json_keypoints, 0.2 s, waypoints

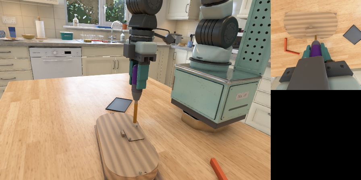R 361 5 219, 0 0 -100, 1 -100 0, 34. Camera 606 414 370, -47 -81 -35, -87 48 7
{"arm": {"points": [360.1, 5.2, 338.6, 360.3, 32.5, 218.6, 361.1, -21.9, 218.5]}}

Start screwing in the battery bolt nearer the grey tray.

{"arm": {"points": [358.0, 5.3, 337.1, 358.4, 15.5, 217.1, 358.7, -4.5, 217.1]}}
